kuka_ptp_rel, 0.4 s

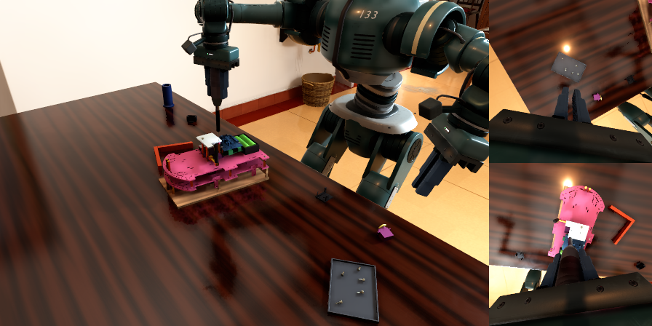R joints 93 30 -81 91 -87 100 42, 486 -117 276, 0 0 -100, 34 -94 0, 31. L joints 41 80 -26 97 -87 89 -27, 445 446 259, 26 -22 -94, -64 -76 0, 9. Torso joints 393. Base. Camera 1031 685 634, -53 -67 -51, -78 62 0

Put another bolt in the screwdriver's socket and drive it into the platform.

R: PTP_REL {A1 -0.90, A2 0.36, A3 -0.40, A4 0.74, A5 -0.70, A6 -0.84, A7 0.23}
R: GRIP(0.2)
L: GRIP(9.6)
